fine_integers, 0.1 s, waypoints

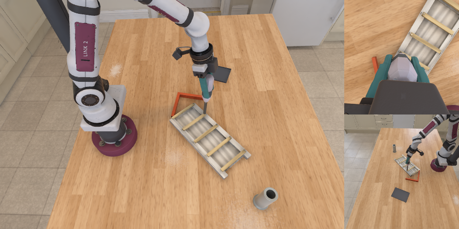R 360 93 931, 21 -9 -97, -42 -91 0, 33. Camera 282 -392 1489, -7 57 -82, 100 3 -6
36019,9279,93106,30012,-6697,3477,3307

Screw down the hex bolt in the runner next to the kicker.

36018,9319,92588,30079,-6692,3368,2300
